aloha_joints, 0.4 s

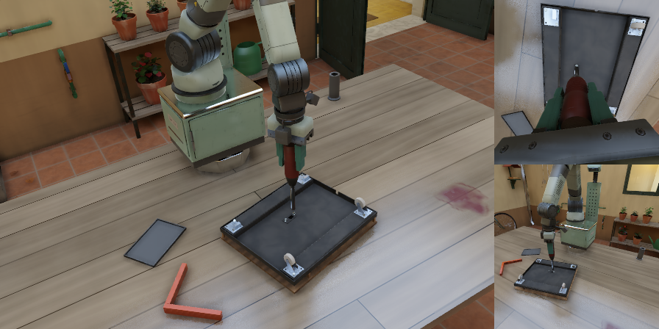R joints -23 30 -19 121 18 32 51, 401 24 198, 0 0 -100, 87 50 0, 35. Camera 1191 -469 869, -73 35 -58, 48 87 -9
[-0.402, 0.527, -0.327, 2.109, 0.312, 0.554, 0.896, 0.38]

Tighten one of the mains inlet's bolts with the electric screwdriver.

[-0.394, 0.551, -0.313, 2.112, 0.327, 0.528, 0.888, 0.00]
